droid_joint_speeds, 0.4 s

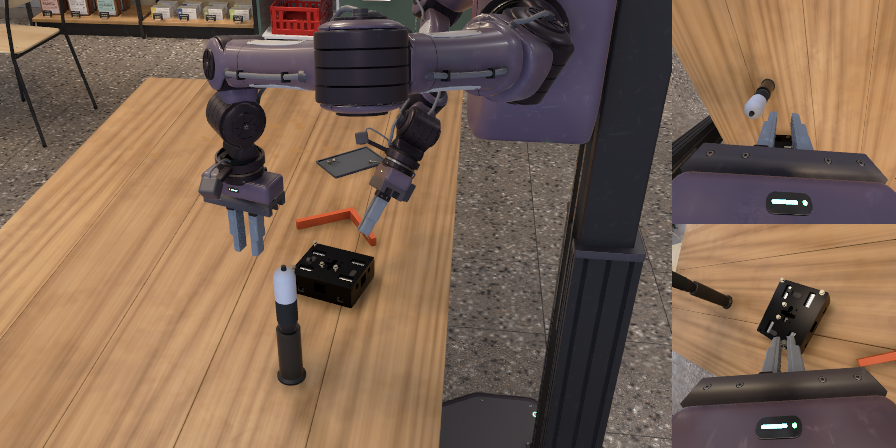R joints 47 54 -109 128 3 -44 -85, 311 -21 111, 41 48 -77, 30 -87 -39, 8. L joints 115 55 -123 111 -73 9 37, 448 268 253, 0 0 -100, 96 -28 0, 20. Torso joints 804. Base. Camera 144 1197 896, 15 -83 -53, -99 -17 -3

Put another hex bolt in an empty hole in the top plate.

[0.13, -0.53, -0.36, -0.28, 0.43, -0.04, -1.21, 1.00, -0.01, 0.00, 0.00, 0.00, 0.01, -0.01, 0.00, 0.82, 0.004, 0.000, 0.000, 0.000]
